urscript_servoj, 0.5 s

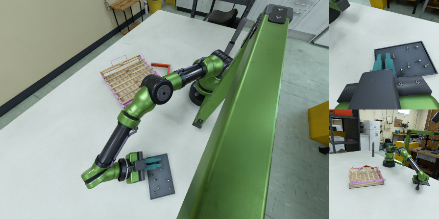R joints -62 75 23 48 -41 133 168, 49 440 22, -62 -54 -58, -65 76 0, 11. Camera 12 444 528, 23 -41 -88, -87 -49 0
servoj([-1.0903, 1.3022, 0.4080, 0.8352, -0.7173, 2.3243, 2.9273])
rq_move(226)

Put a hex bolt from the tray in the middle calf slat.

servoj([-1.0907, 1.3095, 0.4080, 0.8250, -0.7254, 2.3418, 2.9145])
rq_move(244)
